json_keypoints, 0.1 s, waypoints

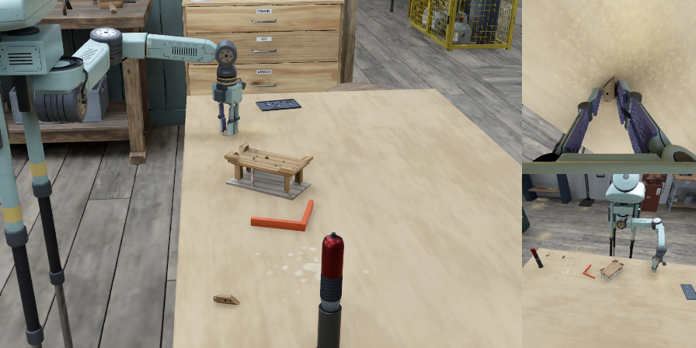R 655 375 23, 0 0 -100, 76 -65 0, 27. Base. Camera 621 -1646 760, 6 91 -41, 100 -7 0
{"arm": {"points": [655.8, 374.2, 142.7, 637.7, 389.9, 22.8, 673.1, 359.4, 22.6]}, "base": [0.0, 0.0, 0.000]}

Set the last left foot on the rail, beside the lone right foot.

{"arm": {"points": [655.6, 374.3, 143.2, 647.7, 381.3, 23.2, 662.9, 368.3, 23.1]}, "base": [0.6, 0.7, 0.000]}
